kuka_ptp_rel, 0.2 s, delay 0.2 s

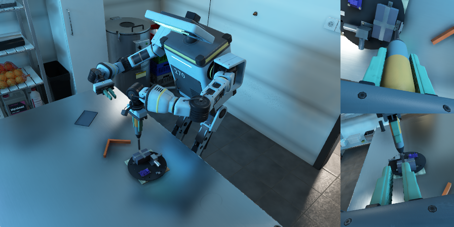R joints 63 40 -36 88 125 -68 110, 528 -137 255, 0 98 -19, 100 0 0, 15. L joints 107 25 -85 89 84 -96 -116, 531 116 207, 1 5 -100, 1 -100 -5, 34. Torso joints 446. Base. Camera 1127 1029 1113, -53 -60 -60, -77 64 5

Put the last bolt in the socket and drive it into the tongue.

L: PTP_REL {A1 -0.29, A2 -0.04, A3 -0.13, A4 -0.20, A5 -0.27, A6 0.27, A7 -0.16}
L: GRIP(0.0)
